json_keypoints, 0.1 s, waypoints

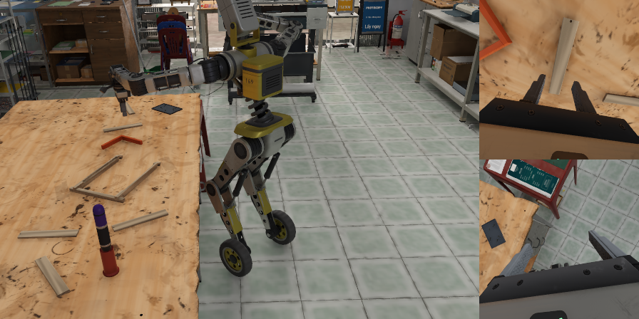R 417 -290 1049, 42 -4 -91, -9 -100 0, 110. L 515 389 847, 0 0 -100, 92 -39 0, 52. Base. Camera -1357 1439 1664, 63 -62 -47, -71 -70 -2
{"right": {"points": [366.5, -285.4, 1157.3, 423.1, -225.1, 1048.7, 411.5, -354.6, 1048.5]}, "left": {"points": [515.0, 388.9, 967.1, 548.5, 374.9, 847.1, 482.3, 403.3, 847.0]}, "base": [0.0, 0.0, 0.000]}

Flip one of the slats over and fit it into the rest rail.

{"right": {"points": [366.6, -284.9, 1157.5, 423.7, -225.2, 1048.9, 410.6, -354.6, 1048.8]}, "left": {"points": [515.6, 390.5, 963.5, 549.4, 376.7, 843.6, 483.0, 404.8, 843.3]}, "base": [1.0, 0.0, 0.000]}
